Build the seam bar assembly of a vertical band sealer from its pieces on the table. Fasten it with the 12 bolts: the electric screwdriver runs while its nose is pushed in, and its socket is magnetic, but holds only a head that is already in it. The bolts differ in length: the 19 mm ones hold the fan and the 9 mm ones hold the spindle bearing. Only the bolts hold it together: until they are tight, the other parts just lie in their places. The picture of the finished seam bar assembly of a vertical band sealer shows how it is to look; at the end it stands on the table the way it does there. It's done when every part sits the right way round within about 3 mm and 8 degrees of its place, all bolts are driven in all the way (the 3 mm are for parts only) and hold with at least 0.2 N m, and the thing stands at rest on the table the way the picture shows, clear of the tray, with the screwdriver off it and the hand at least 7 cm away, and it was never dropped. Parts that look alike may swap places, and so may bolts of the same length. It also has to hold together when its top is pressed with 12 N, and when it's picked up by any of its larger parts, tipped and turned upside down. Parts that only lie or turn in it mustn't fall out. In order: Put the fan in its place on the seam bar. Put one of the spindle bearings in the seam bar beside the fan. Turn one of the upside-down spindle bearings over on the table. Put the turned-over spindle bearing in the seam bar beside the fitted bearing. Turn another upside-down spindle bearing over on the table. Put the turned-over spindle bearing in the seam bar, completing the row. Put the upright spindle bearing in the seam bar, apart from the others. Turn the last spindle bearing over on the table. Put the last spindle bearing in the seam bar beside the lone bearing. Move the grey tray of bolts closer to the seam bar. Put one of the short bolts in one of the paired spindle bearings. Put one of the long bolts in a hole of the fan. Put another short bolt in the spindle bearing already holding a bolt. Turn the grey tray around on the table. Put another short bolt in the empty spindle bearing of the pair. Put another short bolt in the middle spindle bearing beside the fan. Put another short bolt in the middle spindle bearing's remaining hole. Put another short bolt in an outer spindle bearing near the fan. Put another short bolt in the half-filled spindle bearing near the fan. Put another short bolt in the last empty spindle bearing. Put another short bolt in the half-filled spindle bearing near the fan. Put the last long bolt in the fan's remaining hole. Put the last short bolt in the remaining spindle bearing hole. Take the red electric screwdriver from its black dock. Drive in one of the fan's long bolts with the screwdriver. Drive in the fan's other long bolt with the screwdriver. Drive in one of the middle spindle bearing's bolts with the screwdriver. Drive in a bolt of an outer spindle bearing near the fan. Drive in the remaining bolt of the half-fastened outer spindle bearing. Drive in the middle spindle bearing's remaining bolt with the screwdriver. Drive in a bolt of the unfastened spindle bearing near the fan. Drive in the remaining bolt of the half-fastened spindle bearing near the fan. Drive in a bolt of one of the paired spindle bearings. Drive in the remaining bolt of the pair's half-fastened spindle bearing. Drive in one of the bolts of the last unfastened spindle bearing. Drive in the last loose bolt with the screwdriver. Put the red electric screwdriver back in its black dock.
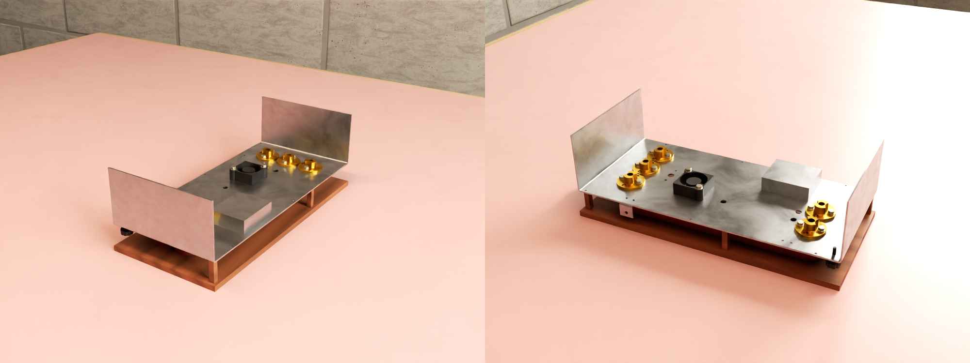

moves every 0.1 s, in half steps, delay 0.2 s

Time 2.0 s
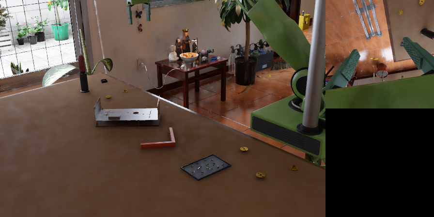C523 R465595765497600501423498437104e551509694

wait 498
R500502500
Re497486503
Re495476504
Re495470504
Re493472504
Re494470506
Re493472504
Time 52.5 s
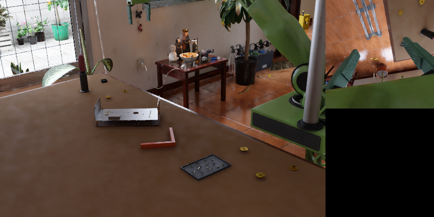C523 R465595765497600501423498437104e550504694

R500500500e495476504
hold
R500498500e499486503
hold
hold
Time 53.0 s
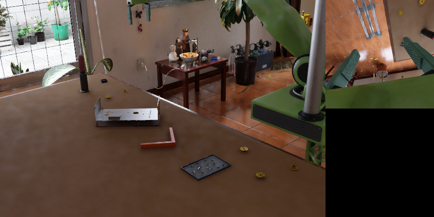C523 R465596765497600501423498437104e549498696

hold
hold
hold
hold
hold
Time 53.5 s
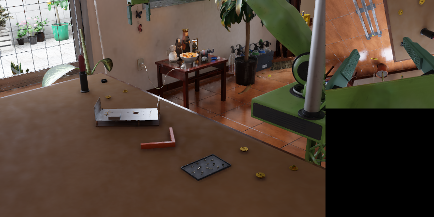C523 R465595765497600501423498437104e549498696

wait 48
B500500501
B502500508
B504500523
B508500539
B510500553
B512499563
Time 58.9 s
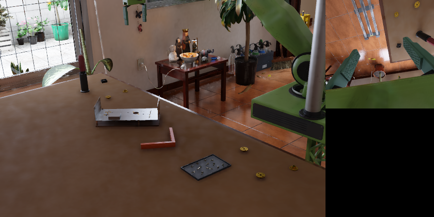C523 R454595755497600501427498432104e543498690

B513498570
B514498572
B514497569
B512497563
B510497553
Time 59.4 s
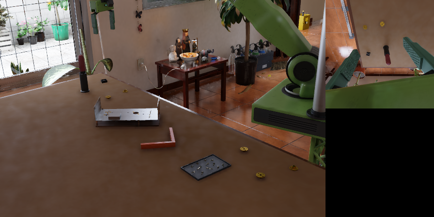C523 R419595707497600500446499416104e521498666

B507497539
B504498523
hold
hold
hold
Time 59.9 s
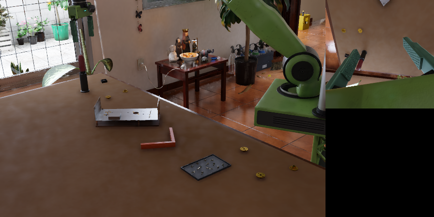C523 R407595680497600500457499410104e513498653

hold
hold
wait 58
R500498500
R500496500
R500494500
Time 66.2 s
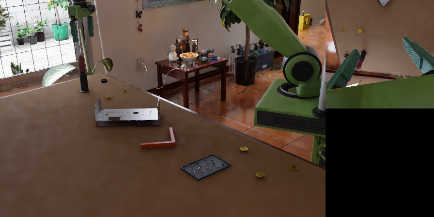C523 R408595681497600500457498410104e513498653

R499492504
R501496515500496500500
R501502529500494500500
R498516545500490500500
R496528556500486500460
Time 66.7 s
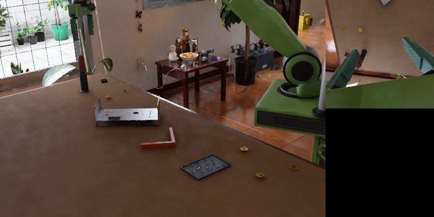C523 R408594684497600500459498409104e514498655

R494540570500482500460
R497546579500480500460
R499552585500480500460
R499556585500480500471
R497558585500480500500
